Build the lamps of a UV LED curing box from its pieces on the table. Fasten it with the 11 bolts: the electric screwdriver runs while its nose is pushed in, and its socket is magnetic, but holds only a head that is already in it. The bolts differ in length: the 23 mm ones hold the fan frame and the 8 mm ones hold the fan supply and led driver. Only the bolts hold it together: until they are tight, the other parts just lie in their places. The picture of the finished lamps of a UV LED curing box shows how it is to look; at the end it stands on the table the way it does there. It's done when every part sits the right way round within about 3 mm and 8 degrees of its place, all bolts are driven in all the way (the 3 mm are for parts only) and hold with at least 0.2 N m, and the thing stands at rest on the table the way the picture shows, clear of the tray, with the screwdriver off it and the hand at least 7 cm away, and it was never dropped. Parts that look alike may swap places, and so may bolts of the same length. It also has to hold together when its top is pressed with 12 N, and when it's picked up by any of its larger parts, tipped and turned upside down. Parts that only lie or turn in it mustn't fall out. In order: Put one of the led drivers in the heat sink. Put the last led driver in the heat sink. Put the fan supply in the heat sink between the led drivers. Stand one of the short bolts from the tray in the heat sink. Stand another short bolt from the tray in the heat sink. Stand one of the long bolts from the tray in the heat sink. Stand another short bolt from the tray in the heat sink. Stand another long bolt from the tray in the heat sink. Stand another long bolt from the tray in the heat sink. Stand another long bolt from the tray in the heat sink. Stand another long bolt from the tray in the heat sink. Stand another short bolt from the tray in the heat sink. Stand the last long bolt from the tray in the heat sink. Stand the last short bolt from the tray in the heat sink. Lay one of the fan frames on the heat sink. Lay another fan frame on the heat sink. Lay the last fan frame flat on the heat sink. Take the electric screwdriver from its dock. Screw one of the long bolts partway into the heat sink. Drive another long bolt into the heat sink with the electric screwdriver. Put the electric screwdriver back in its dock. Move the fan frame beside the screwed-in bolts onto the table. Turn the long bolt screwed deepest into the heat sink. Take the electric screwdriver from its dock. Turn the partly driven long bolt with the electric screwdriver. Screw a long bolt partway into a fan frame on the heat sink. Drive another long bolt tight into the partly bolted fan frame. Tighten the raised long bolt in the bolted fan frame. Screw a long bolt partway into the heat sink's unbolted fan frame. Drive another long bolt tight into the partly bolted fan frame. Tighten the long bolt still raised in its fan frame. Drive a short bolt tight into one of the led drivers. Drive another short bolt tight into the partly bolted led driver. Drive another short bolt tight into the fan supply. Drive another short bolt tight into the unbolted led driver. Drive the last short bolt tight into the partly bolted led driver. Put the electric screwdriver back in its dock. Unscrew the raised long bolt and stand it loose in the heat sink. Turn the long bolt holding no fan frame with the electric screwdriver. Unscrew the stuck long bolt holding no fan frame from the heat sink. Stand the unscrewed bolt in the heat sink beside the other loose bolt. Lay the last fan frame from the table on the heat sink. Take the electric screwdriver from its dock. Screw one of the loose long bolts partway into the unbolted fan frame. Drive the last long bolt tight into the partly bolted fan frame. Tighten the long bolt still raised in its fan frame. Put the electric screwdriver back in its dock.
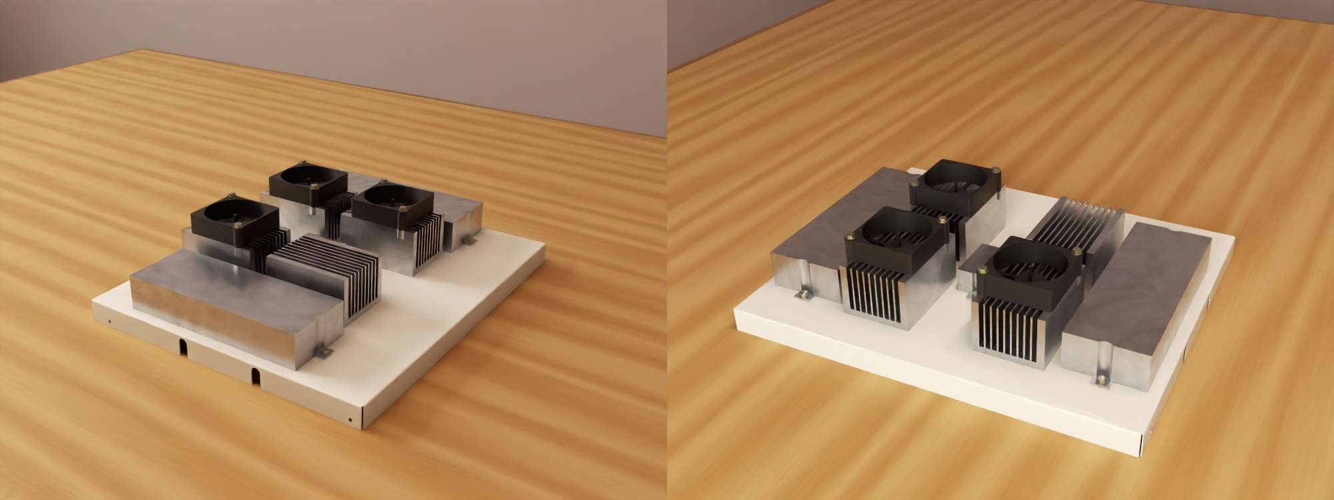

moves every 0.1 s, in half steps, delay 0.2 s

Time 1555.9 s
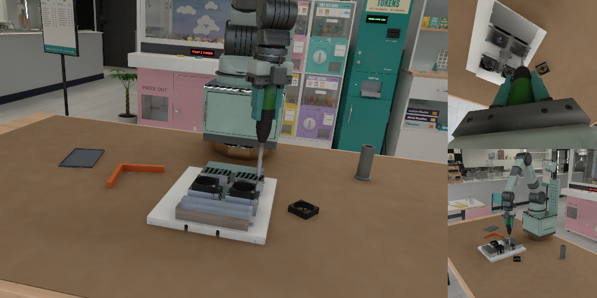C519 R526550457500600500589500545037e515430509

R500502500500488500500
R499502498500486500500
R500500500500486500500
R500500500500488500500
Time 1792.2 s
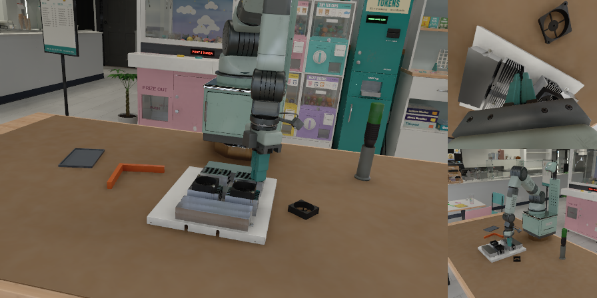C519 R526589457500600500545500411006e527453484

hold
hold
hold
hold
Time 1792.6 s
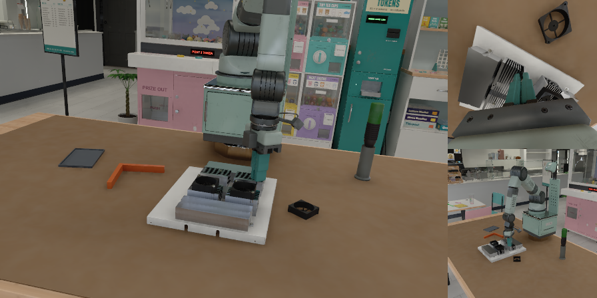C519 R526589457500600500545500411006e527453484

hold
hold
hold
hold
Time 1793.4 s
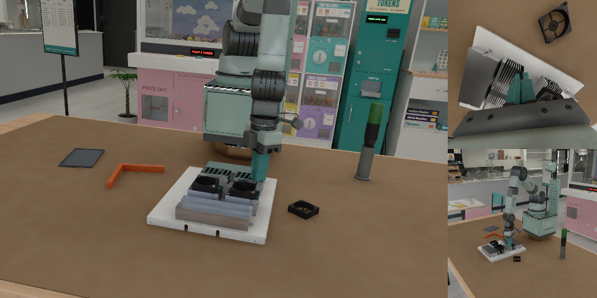C519 R526589457500600500545500411006e528453484

hold
hold
hold
hold
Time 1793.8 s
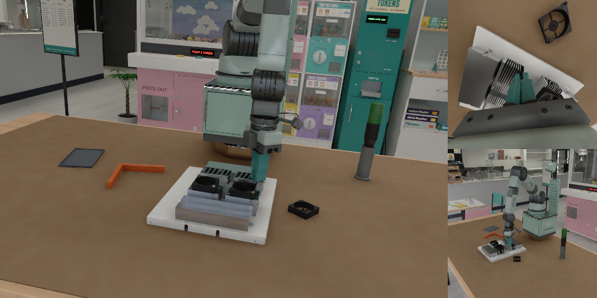C519 R526589457500600500545500411006e528453484

hold
hold
hold
hold
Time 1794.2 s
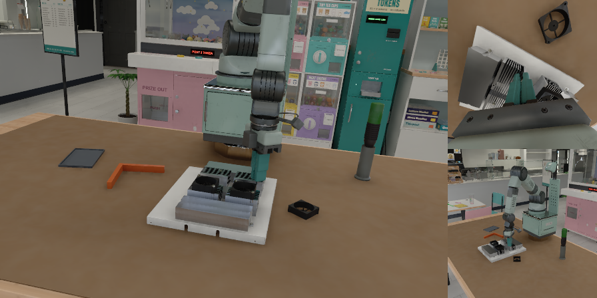C519 R526589457500600500545500411006e528453484

hold
hold
hold
hold
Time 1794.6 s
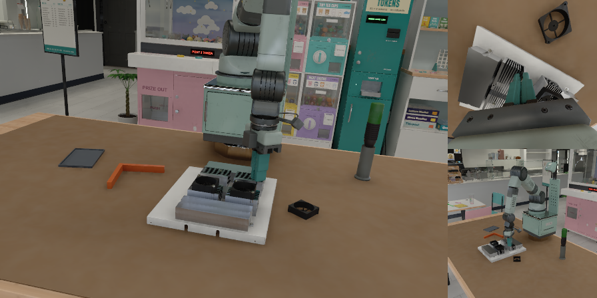C519 R526589457500600500545500411006e527453484

hold
hold
hold
hold
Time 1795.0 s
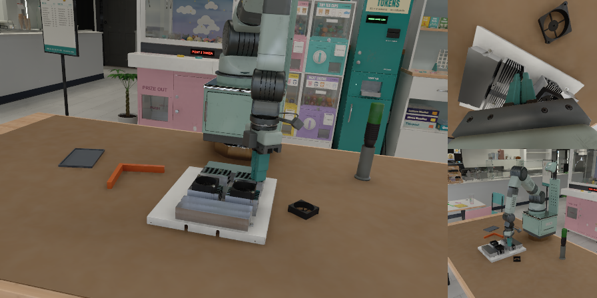C519 R526589457500600500545500411006e527453484

hold
hold
hold
hold
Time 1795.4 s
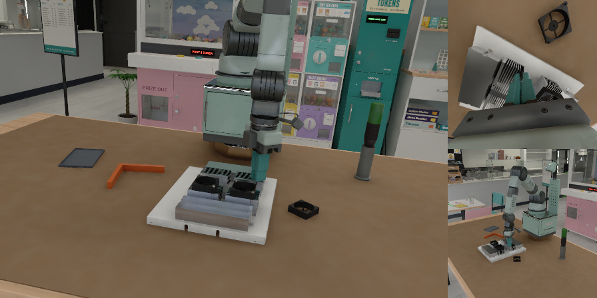C519 R526589457500600500545500411006e527453484

hold
hold
hold
hold
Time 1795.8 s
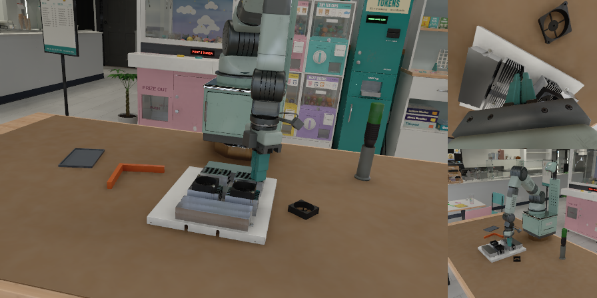C519 R526589457500600500545500411006e527453484

hold
hold
hold
hold
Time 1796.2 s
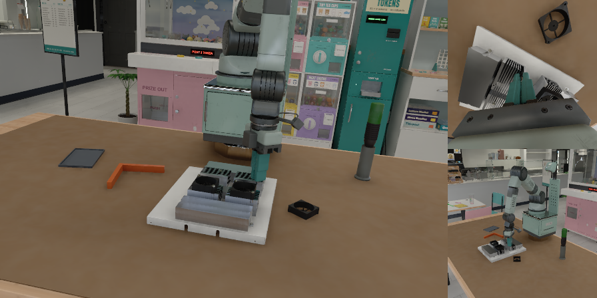C519 R526589457500600500545500411006e527453484

hold
hold
hold
hold
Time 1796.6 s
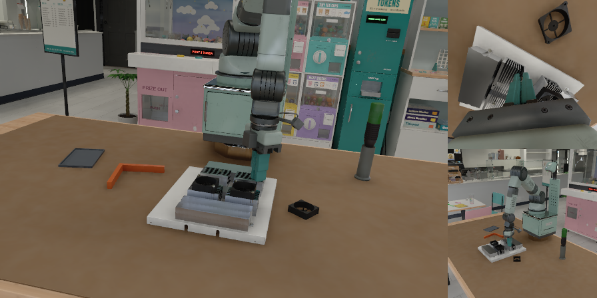C519 R526589457500600500545500411006e527453484

hold
hold
hold
hold
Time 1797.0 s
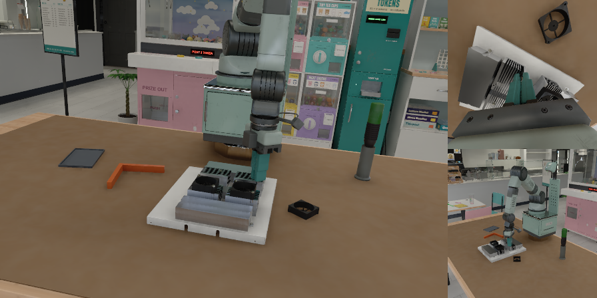C519 R526589457500600500545500411006e527453484

hold
hold
hold
hold
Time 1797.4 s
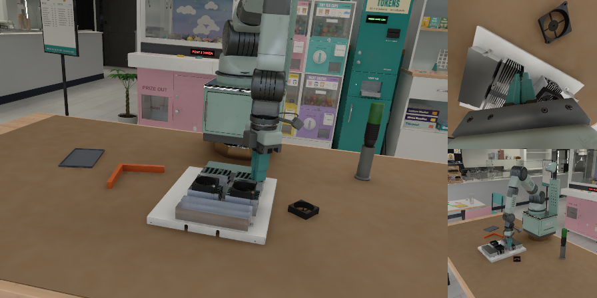C519 R526589457500600500545500411006e527453484

hold
hold
hold
hold
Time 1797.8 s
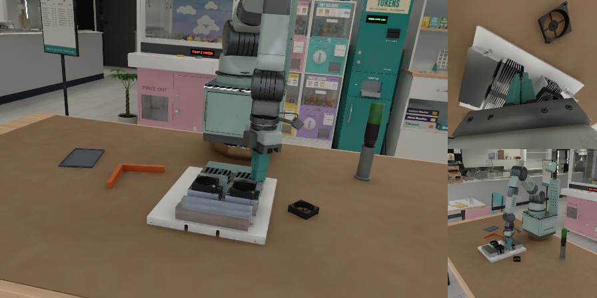C519 R526589457500600500545500411006e527453484

hold
R500494500
hold
hold
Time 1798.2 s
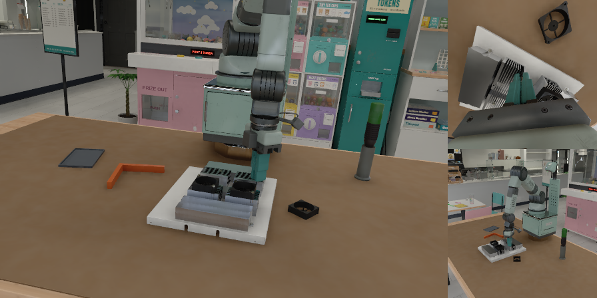C519 R526589457500600500545500411006e527453484

hold
hold
hold
hold
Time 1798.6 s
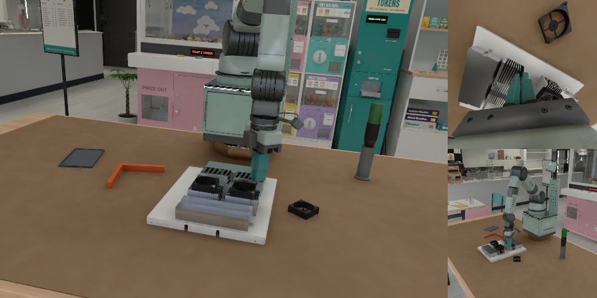C519 R526589457500600500545500411006e528453484

hold
hold
hold
hold
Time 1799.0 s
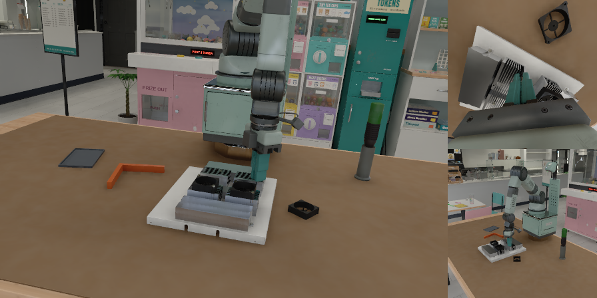C519 R526589457500600500545500411006e527453484

hold
hold
hold
hold
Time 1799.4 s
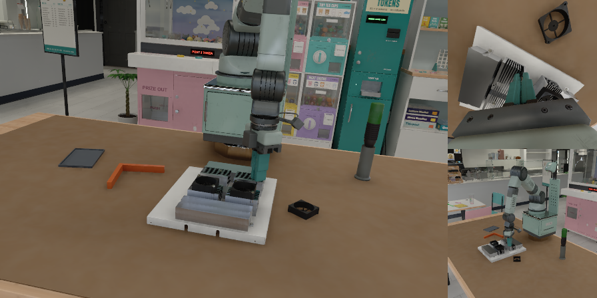C519 R526589457500600500545500411006e527453484

hold
hold
hold
hold
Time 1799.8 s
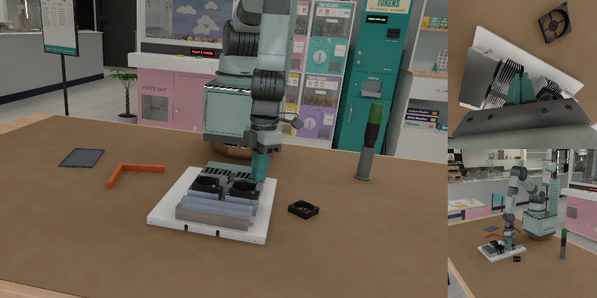C519 R526589457500600500545500411006e527453484

hold
hold
hold
hold
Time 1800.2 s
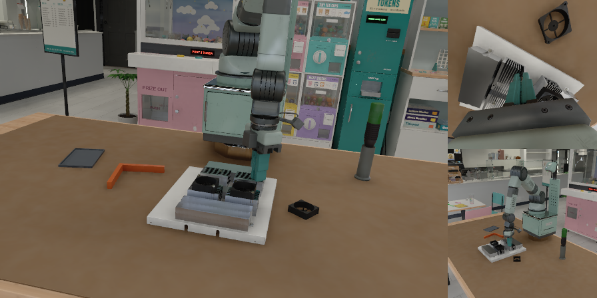C519 R526589457500600500545500411006e527453484

hold
hold
hold
hold
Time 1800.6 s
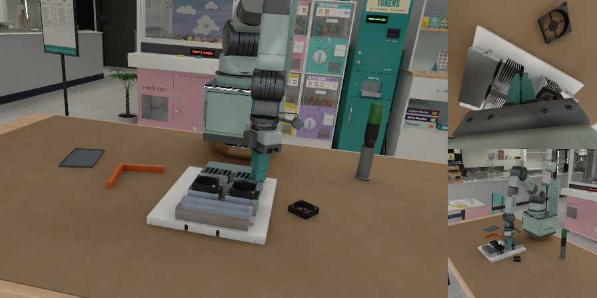C519 R526589457500600500545500411006e527453484

hold
hold
hold
hold
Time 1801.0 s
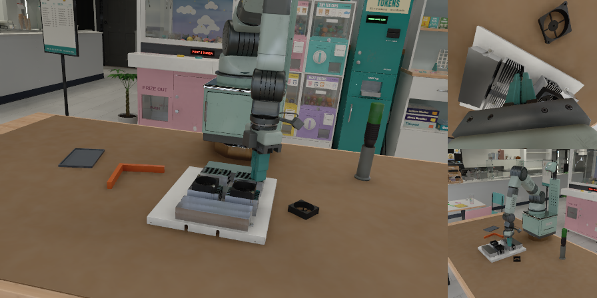C519 R526589457500600500545500411006e527453484

hold
hold
hold
hold
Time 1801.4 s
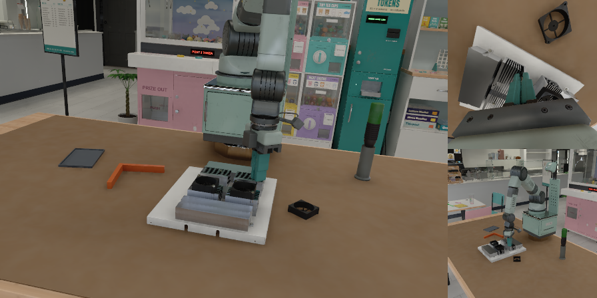C519 R526589457500600500545500411006e527453484

hold
hold
hold
hold
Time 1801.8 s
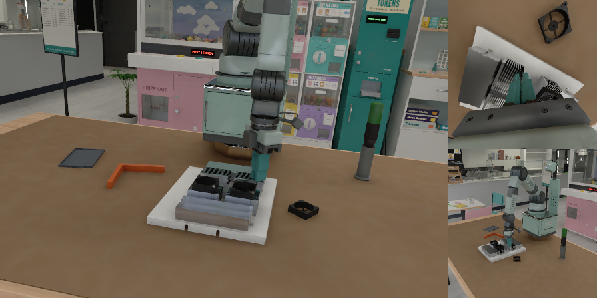C519 R526589457500600500545500411006e527453484

hold
hold
hold
hold
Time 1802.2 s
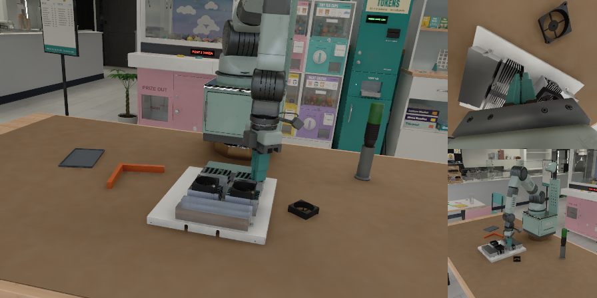C519 R526589457500600500545500411006e527453484

hold
hold
hold
hold
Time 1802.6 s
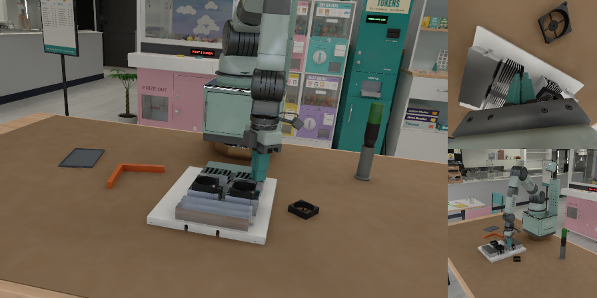C519 R526589457500600500545500411006e527453484

hold
hold
hold
hold
